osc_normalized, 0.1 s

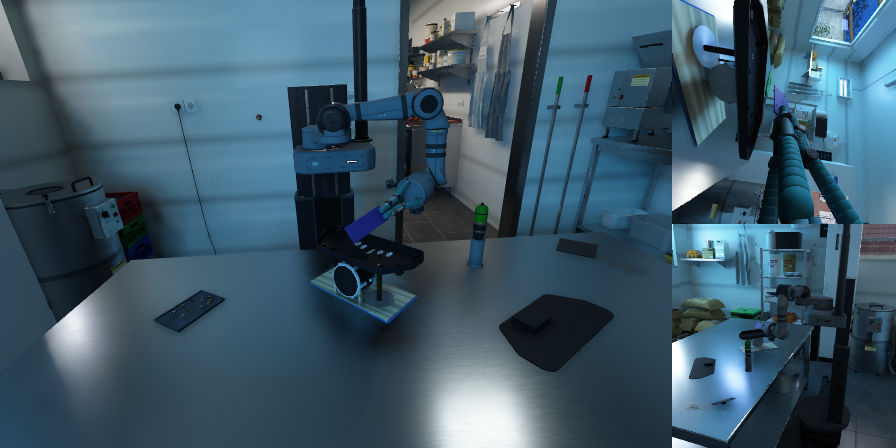R 453 166 199, 70 -71 -14, 62 49 62, 7. Base. Camera 1293 7 512, -93 3 -37, 5 100 -5

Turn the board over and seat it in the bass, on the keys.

[0.000, -0.001, -0.005, 0.127, -0.129, -0.024, 0.99, 0.000, 0.000, 0.000]
